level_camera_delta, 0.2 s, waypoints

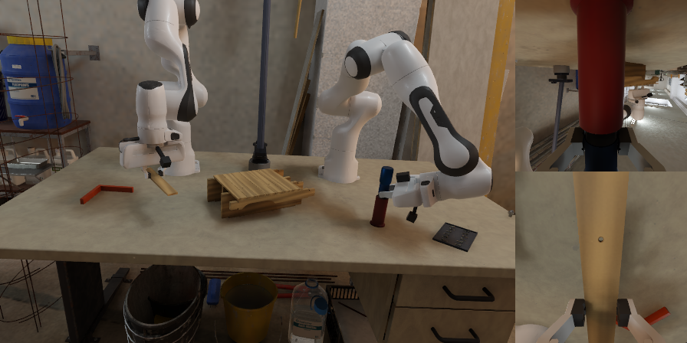R -314 382 1014, -1 100 0, -80 -1 -61, 30. L 424 398 984, -84 34 42, -45 1 -89, 31. Camera 515, 2 33 94, 100 -5 0

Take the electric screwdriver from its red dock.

R596489469499500500470 L500500500499499500490
